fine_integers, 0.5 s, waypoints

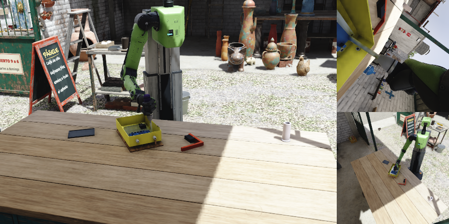R 593 -338 957, 81 -59 -2, 59 81 6, 0, tips 37 65 102, 20 35 73, 5 34 72, -9 30 66. Base. Camera 2179 -751 1590, -88 30 -37, 34 94 -3
59316,-33795,95711,5446,15152,-4392,0,3656,6541,10177,1957,3466,7271,542,3385,7193,-878,2971,6595,0,0,0

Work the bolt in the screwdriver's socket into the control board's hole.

58982,-33899,95381,5457,15080,-4263,0,3361,7339,9679,2159,4464,5411,615,4477,5474,-1003,4335,5351,-1,0,-9
